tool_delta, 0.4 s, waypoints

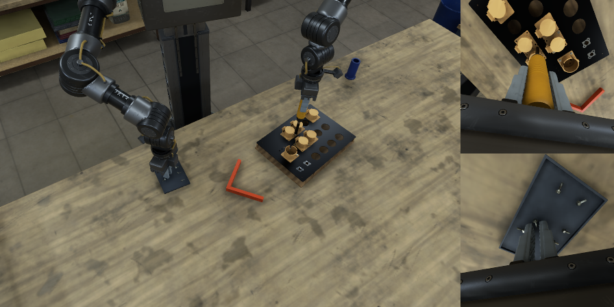R -194 1029 681, 0 100 0, 34 0 94, 9. L 273 848 850, 0 100 0, -11 0 -99, 30. Base. Camera 1047, 2 80 60, 100 -3 0

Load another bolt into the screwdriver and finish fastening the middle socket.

R500500504500500500501 L500500499500500500470 B500500500
